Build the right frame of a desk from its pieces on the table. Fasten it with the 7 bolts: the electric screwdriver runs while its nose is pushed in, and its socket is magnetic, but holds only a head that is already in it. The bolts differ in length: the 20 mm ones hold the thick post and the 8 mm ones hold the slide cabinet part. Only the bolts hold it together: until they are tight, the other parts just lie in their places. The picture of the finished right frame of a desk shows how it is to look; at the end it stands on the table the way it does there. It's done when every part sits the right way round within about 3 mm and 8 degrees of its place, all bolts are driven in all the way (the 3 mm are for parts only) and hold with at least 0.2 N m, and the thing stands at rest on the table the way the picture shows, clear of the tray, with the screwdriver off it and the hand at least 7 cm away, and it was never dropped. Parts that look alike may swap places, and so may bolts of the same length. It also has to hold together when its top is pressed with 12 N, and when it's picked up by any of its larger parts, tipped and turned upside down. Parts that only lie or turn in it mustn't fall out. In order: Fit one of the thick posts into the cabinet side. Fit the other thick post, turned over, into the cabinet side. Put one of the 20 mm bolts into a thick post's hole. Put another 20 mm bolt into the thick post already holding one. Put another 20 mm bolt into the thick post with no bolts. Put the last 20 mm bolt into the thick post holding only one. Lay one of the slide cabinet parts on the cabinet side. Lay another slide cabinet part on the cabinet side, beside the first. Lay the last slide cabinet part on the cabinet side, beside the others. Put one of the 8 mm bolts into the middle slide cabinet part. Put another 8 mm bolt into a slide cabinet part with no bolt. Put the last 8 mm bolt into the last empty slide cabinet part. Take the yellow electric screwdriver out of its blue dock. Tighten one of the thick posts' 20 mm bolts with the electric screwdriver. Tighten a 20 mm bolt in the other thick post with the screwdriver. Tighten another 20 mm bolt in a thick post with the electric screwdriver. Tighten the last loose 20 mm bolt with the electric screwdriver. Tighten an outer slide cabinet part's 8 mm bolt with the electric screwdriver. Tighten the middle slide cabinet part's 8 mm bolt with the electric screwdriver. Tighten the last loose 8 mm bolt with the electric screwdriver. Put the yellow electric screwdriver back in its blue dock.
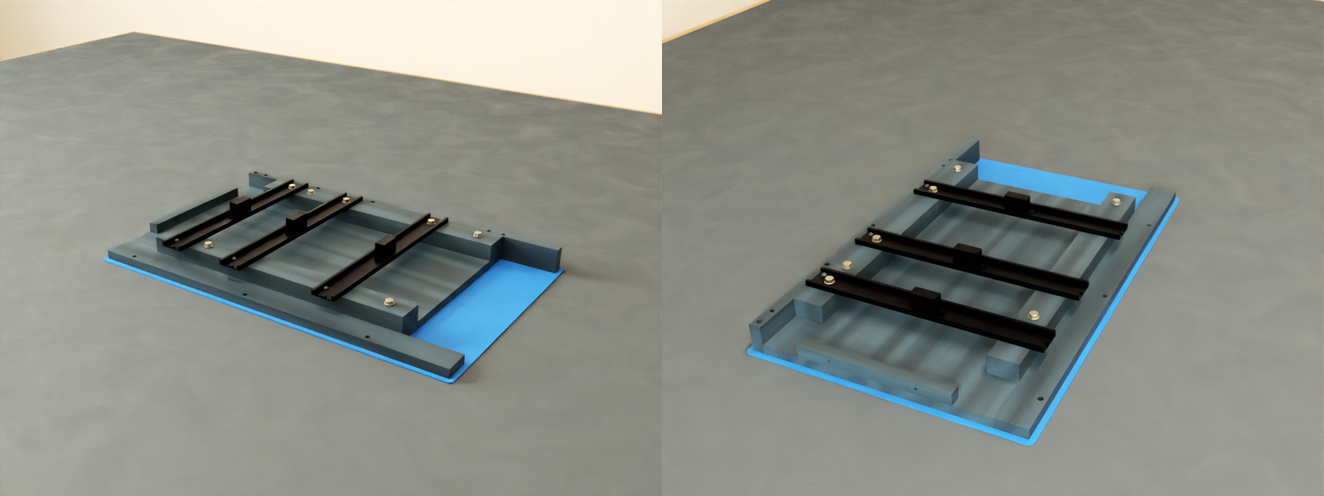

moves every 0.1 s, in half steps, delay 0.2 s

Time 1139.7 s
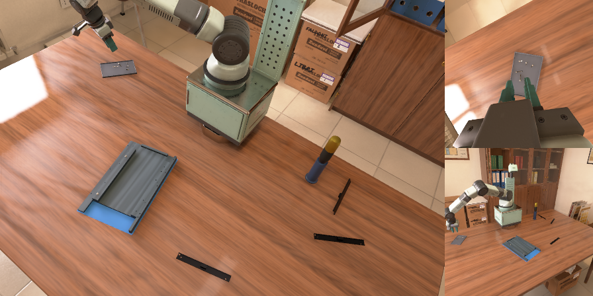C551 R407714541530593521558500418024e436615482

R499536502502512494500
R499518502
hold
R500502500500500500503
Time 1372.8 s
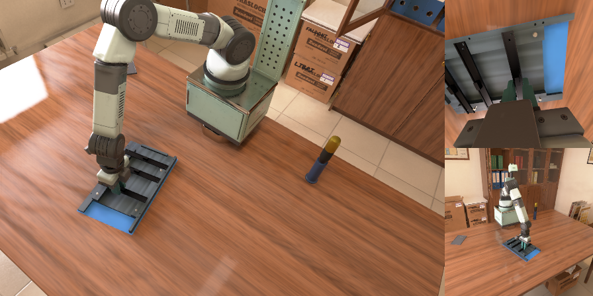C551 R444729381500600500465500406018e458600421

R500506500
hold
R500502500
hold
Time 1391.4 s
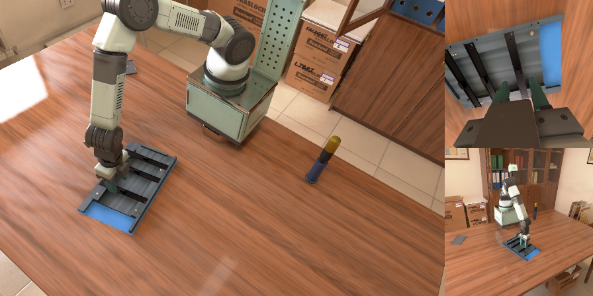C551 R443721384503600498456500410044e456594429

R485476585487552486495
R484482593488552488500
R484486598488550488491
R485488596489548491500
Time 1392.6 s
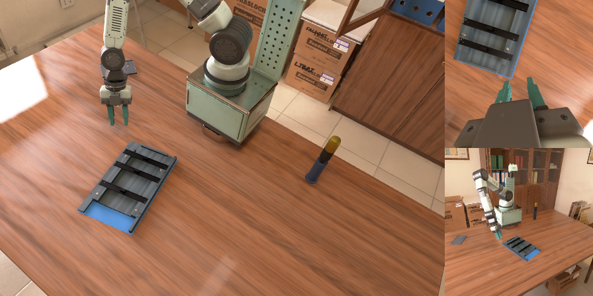C551 R434712442502593462400500495035e455586500

R484500604488546502500
R483502606488546503500
R484502604490546504497
R482502608490546504500
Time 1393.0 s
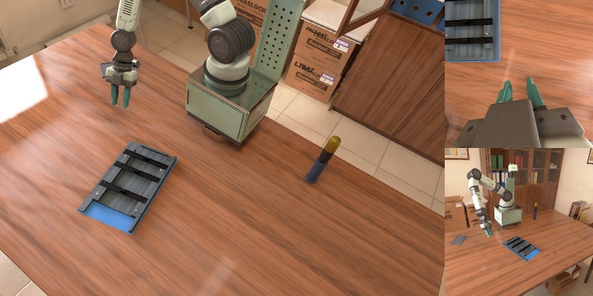C551 R430712464487589457404500527032e467590523

R482502603489544506500
R483502606489546506500
R483502601490546509496
R484504604492546509500
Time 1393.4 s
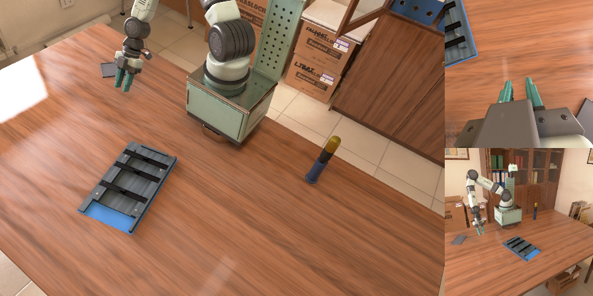C551 R427712487470585456418500557029e484596541

R485506602491546511500
R483508601493548512500
R483512601492552514500
R483514601493554517500
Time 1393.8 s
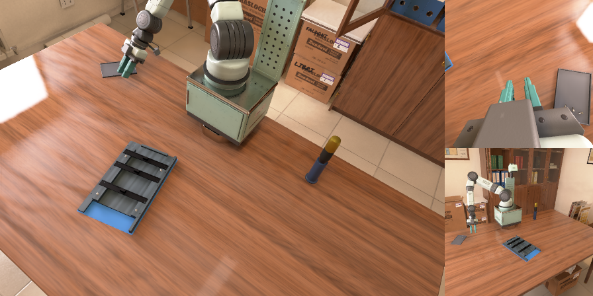C551 R424713508450579464442500581025e500604552

R484516593494554519500e571572537
R486520583496554520500
R489526567496548520500
R493528547498540519500e546592520
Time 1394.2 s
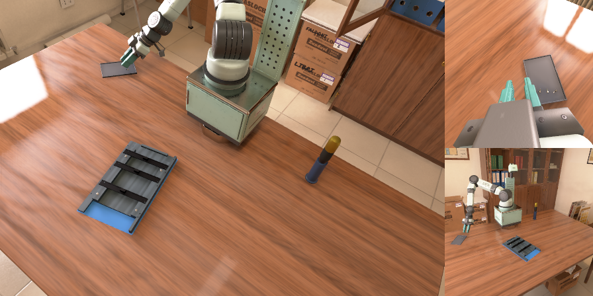C551 R420716529431570484477500597025e514618560

R496526524501526513500
R498520510501514507500
R498512504
R500506500500502500500
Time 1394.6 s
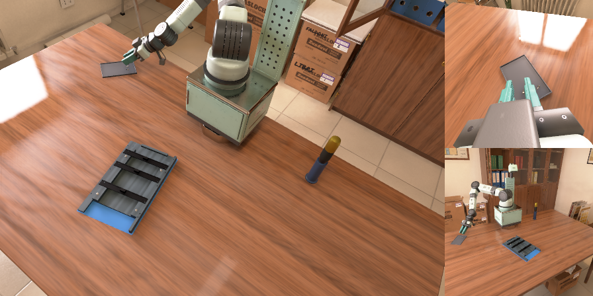C551 R419722537422562502502500600025e521633563

hold
hold
hold
hold
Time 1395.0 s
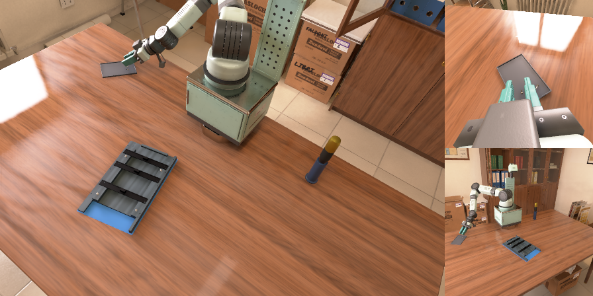C551 R419723538421562503504500600025e521634563

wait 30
R500500500500500500487
R500502500
R500506500
R500512500
R500516500
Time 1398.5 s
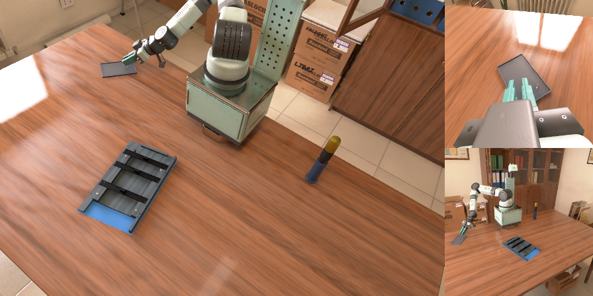C551 R419723538421562503504500600012e521634563

R500518500
R502518501e508524501
R502518501
R502518501
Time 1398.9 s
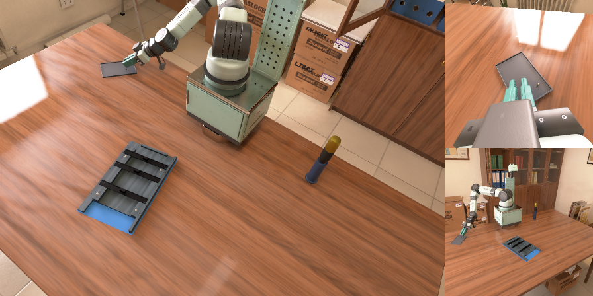C551 R419727537421562503503500600012e521638563

R500516500
R500512500
R500508500
hold
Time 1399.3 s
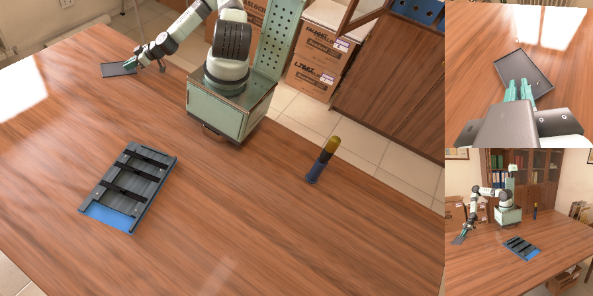C551 R419730538421562503504500600012e521642563

hold
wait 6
R500502500
hold
R500504500
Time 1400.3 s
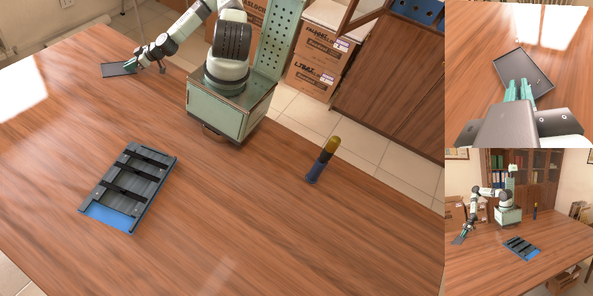C551 R419731538421562503504500600012e521642563

R500504500
R500504500
R500504500
R500504500
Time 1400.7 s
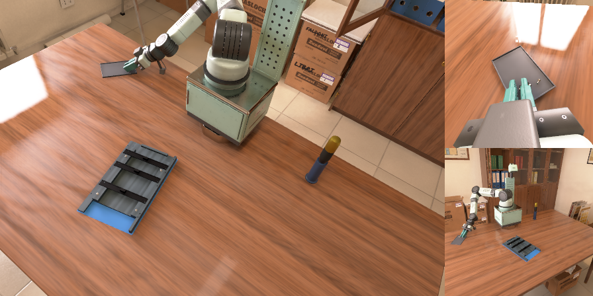C551 R419732538421562503504500600012e521643563

hold
hold
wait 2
Re468470499
hold
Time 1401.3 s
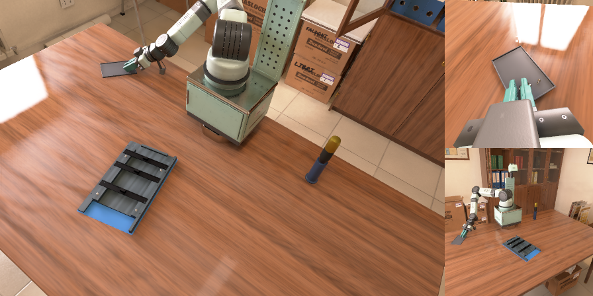C551 R419732538421561503504500600012e522643563

hold
hold
R502506501500500500495
hold
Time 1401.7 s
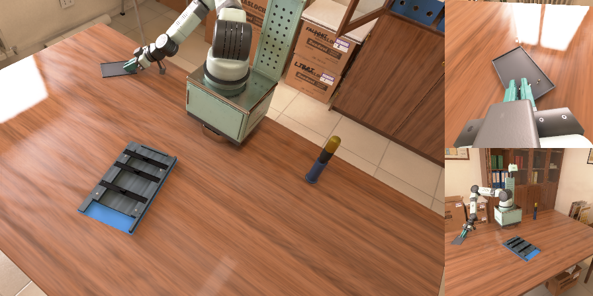C551 R419732538421561503504500600012e518640563

hold
R501506498
R500506500501500498497
hold
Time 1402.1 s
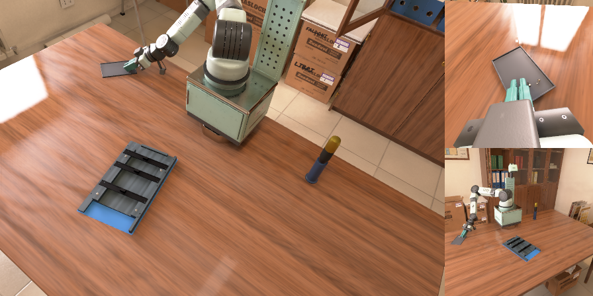C551 R419732538421561503504500600007e519640563

hold
hold
hold
hold
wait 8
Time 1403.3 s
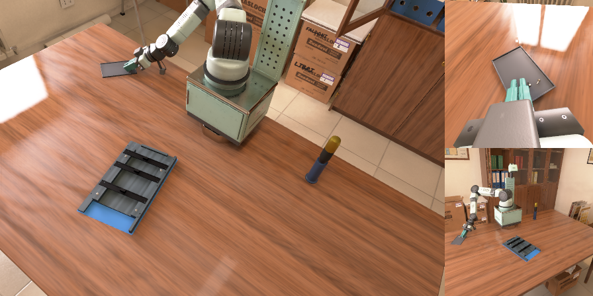C551 R419732538421561503503500600006e518640563

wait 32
R500502500499500497500
R500498500
R501488494501498492500
R498474484501494483500
R497464466500488474500
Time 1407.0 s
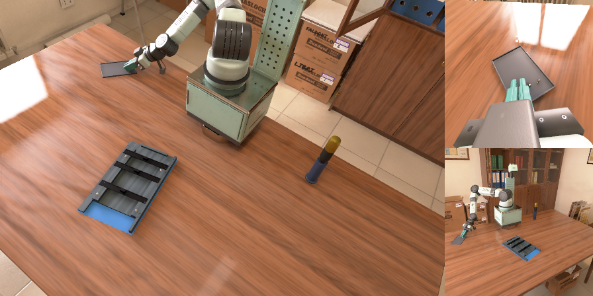C551 R419731537422563502503500600006e516637563

R497464446500484463500
R497464425503480458500
R498466408504480460500
R502472399505480463500
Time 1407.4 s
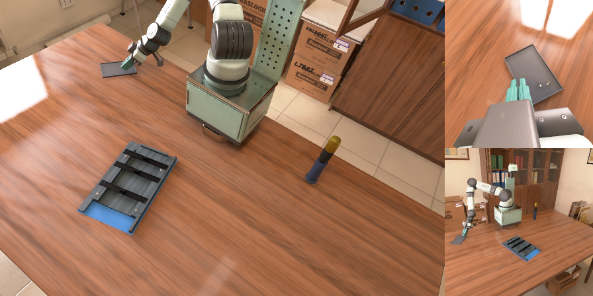C551 R418724527439579495492500600006e494610553

R506478394505480463500
R510484395506480466500
R515486393506480470500
R519486393507480473500
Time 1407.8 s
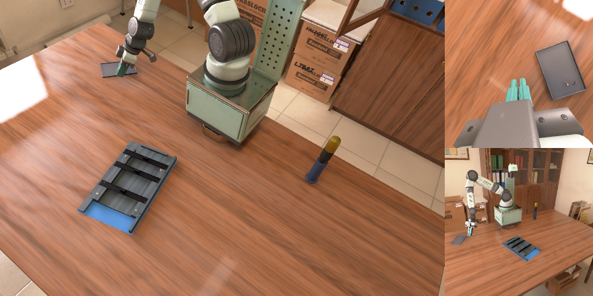C551 R419719505462592492478500597006e470590526

R524488397509482473500
R529490397510480472500
R531490396511480474500
R532490399510480476500
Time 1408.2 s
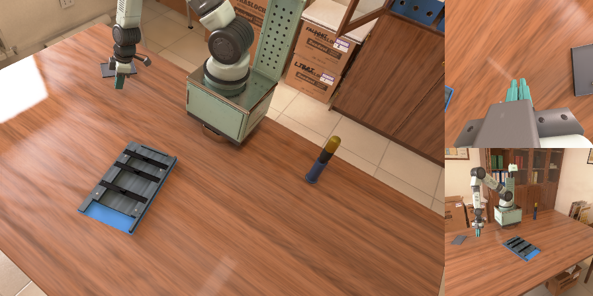C551 R424716483482598493464500593006e457580491

R536492396509480478500
R538494396510478482500
R540496395507478490500
R542498396505478493500
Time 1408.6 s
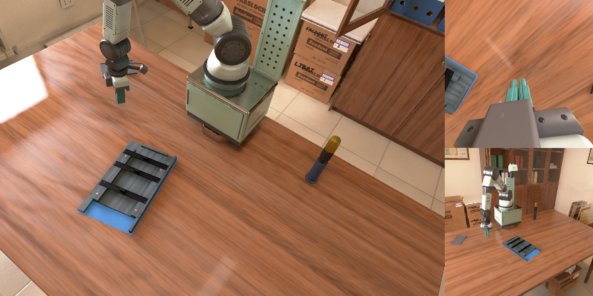C551 R431714462498600499451500587006e457578458

R544500397502476496500
R546500398501476498500
R547500400500476500500
R549500399500476500500
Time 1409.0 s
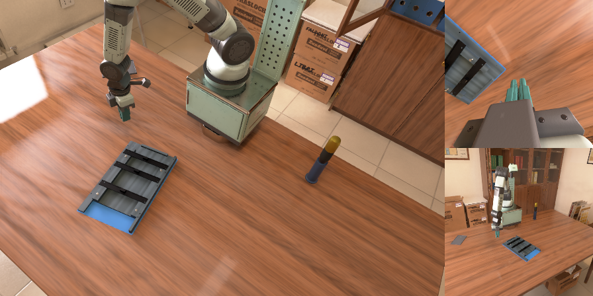C551 R440714441501600501437500578006e464578440

R547502405498476499500
R547504405498476499500
R551508406500476500500
R553510405500474500500
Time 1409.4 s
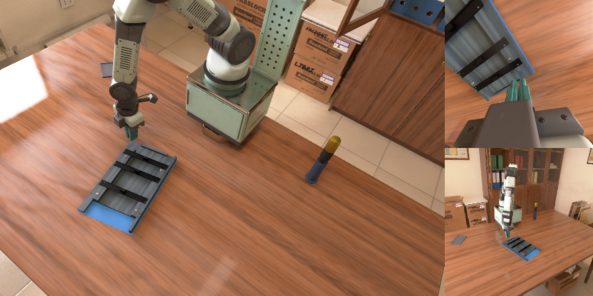C551 R450715420501600501424500566006e473578426

R556512409500474500500
R557516413501474498500
R554520425500474500500
R549528436500474500500
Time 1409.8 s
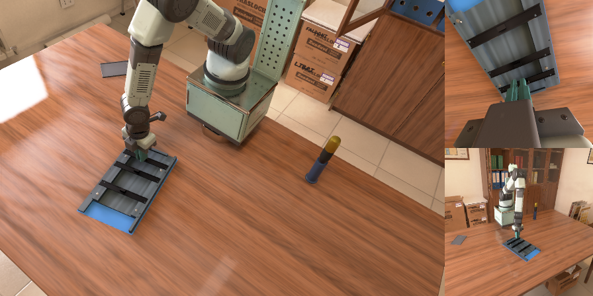C551 R462717401501600502414500550006e484581413

R537532455498480499500
R525532472498486499500
R512524488500492500500
R503514497
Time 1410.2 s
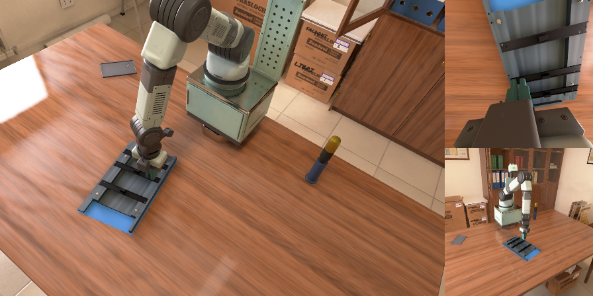C551 R470723391501600501407500537006e488587405

hold
R500502500
hold
hold
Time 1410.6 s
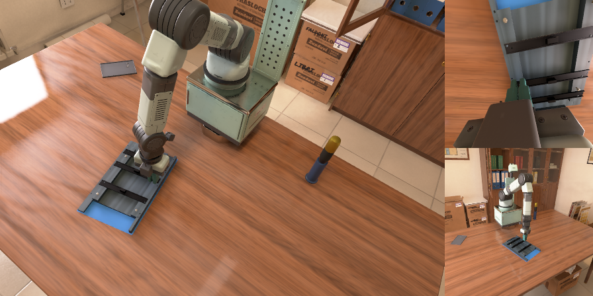C551 R471725390500600502407500536006e488588404

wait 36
R501502503
R501506503
R503510503
R503512503
R503510503
hold
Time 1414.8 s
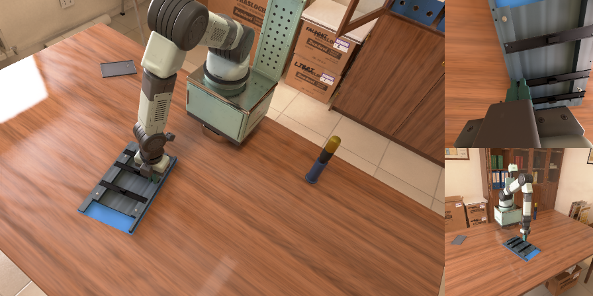C551 R471727391500600502407500536006e487590404

R500502500
hold
hold
hold
hold
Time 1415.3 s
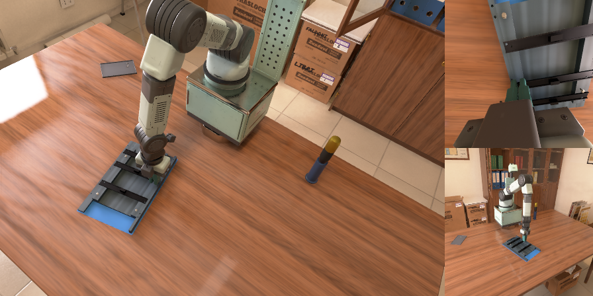C551 R471728391500600502407500536006e487590404

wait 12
R500502500
hold
R500502500
hold
R500502500
hold
R500502500
hold
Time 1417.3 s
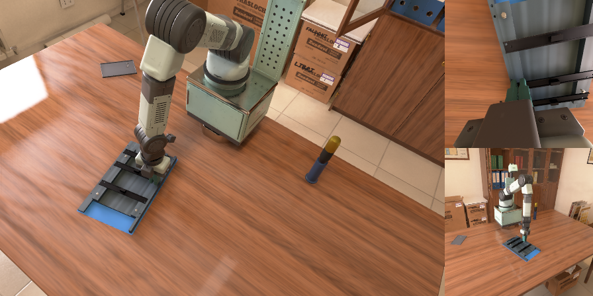C551 R471728391500600502407500536006e486591403

hold
hold
hold
hold
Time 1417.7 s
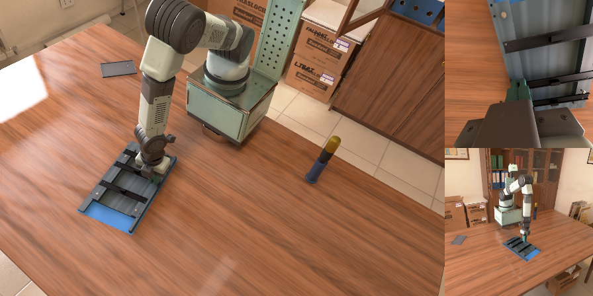C551 R471729391500600502407500536006e486591403

hold
hold
R500502500
hold
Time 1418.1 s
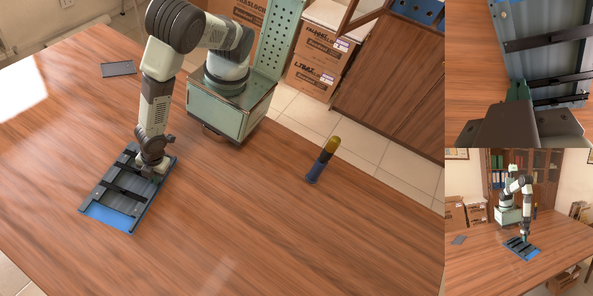C551 R471729391500600502407500536006e486591403

R500500500
hold
hold
R500502500
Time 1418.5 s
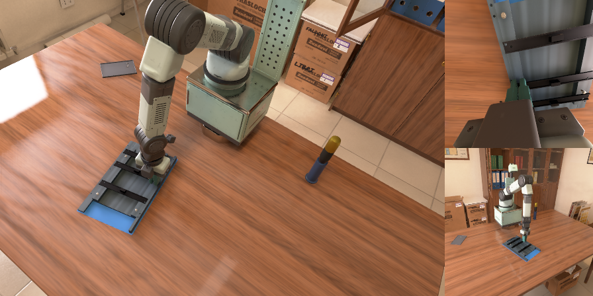C551 R471729391500600502407500536006e486591403

hold
R500504500
hold
hold
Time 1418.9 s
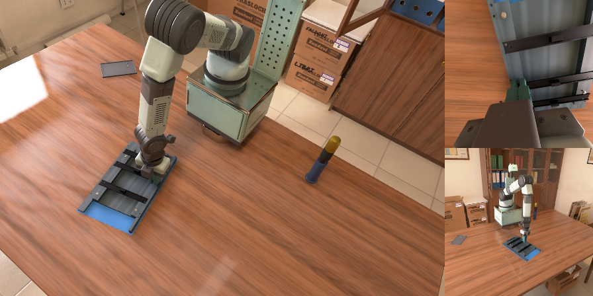C551 R471729391500600502407500536006e486591403

hold
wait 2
Re489502506
hold
hold
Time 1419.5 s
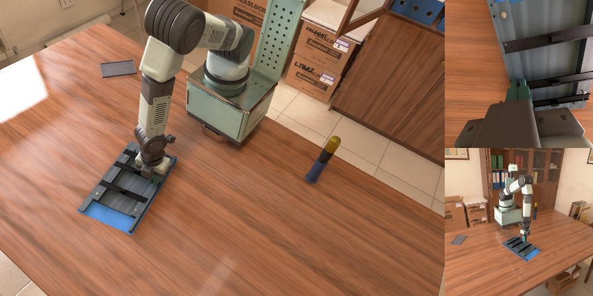C551 R471729391500600502407500535006e485591404

R500502500500500500505
hold
R500502500500500500503
hold
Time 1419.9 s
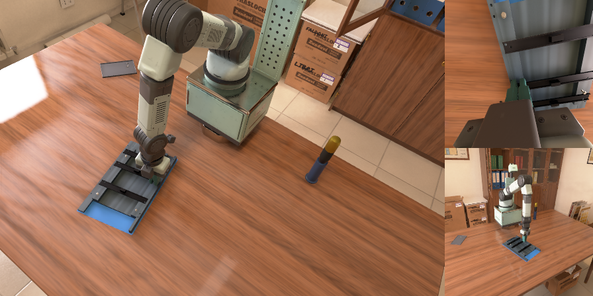C551 R471729391500600502407500536010e485591404

hold
hold
hold
hold
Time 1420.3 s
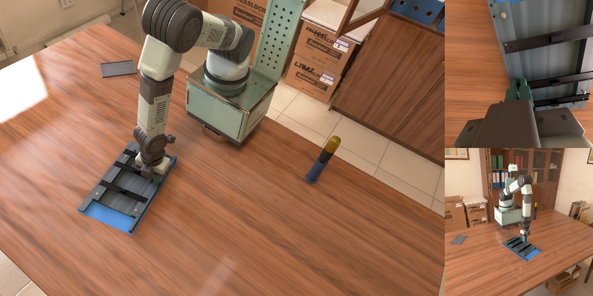C551 R471729391500600502407500536008e485591404

R500502500500500500504
R500500500
R500496500500500500508
R502488501
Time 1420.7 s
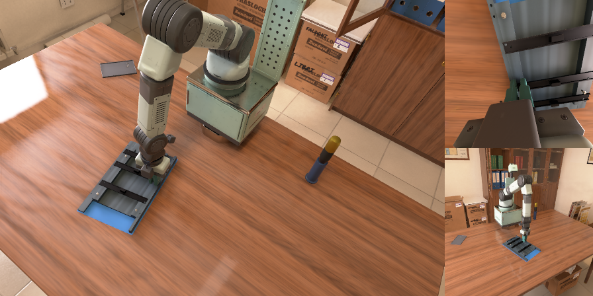C551 R471729391500600502407500536009e485591404

R502484501
R500484500
R498488499
hold
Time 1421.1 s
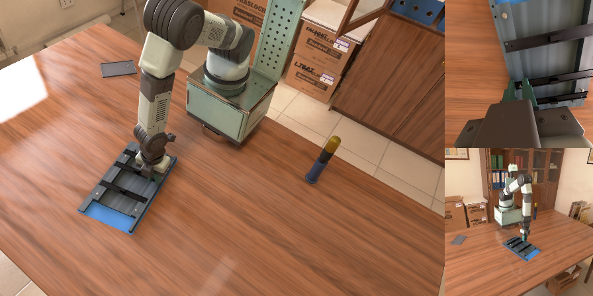C551 R471727391500600502407500536016e486589405

R500498500500500500505
hold
hold
R500500500500500500496
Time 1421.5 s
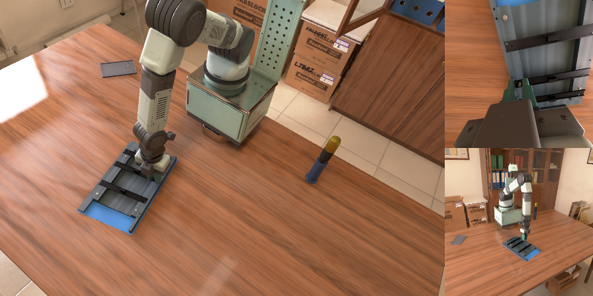C551 R471725391500600502407500536019e486588405

hold
hold
hold
hold
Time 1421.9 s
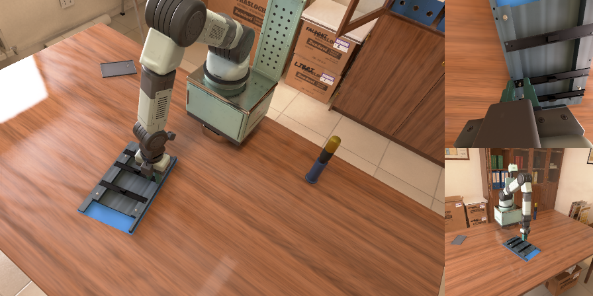C551 R471725391500600502407500536017e486588406

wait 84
R496494505500502500500
R488486512500504500500
R475476528500510500500
R461468544500514500505
R448466561500518500500
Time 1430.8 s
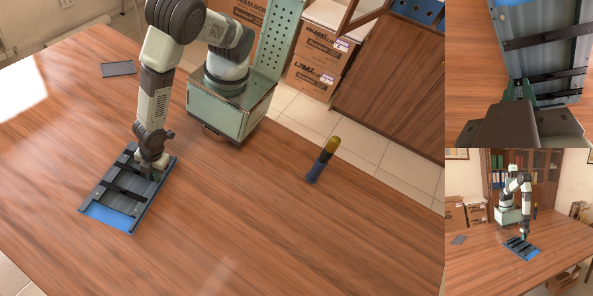C551 R469724393500600502407500538017e485586408

R443472572500518500500
R441476583500520500497
R441480588500518500500
R445484589500518500500
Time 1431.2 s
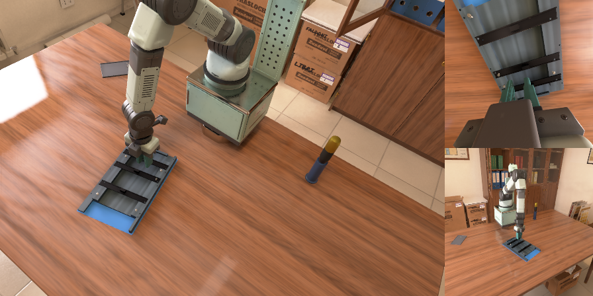C551 R459717406501600501413500549022e477580420

R447490593500516500500
R449490594500516500500
R452490593500516500500
R453492595500516500500
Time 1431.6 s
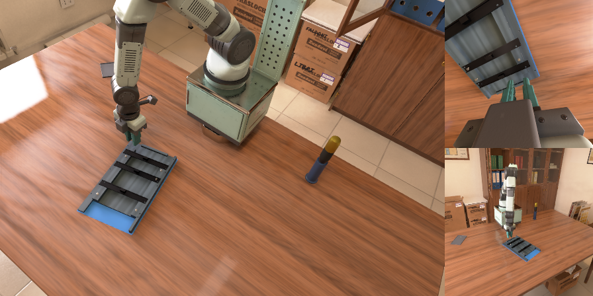C551 R447714425501600501420500560019e468577435

R453494595500516500500
R455496596499516502505
R457496597499516502500
R458498598498516504500
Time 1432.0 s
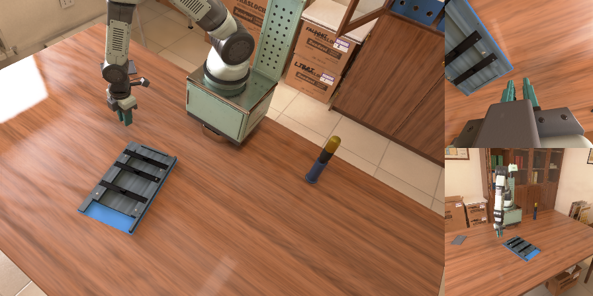C551 R437712445501600500427501569019e461576451

R460500600495514507500
R460502598491514511500
R462502599489514515500
R467502599488514519500
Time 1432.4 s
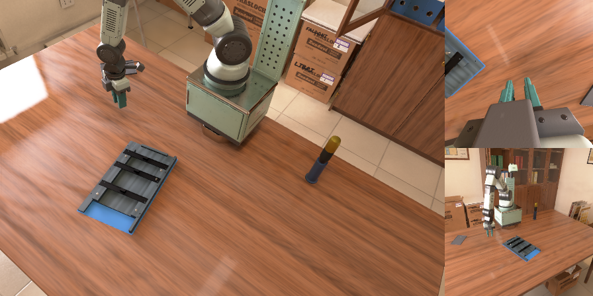C551 R429712466497600497435500576024e457577471

R468502601485514520503
R471502603484514522500
R477504601486512522500
R481506607486514522496
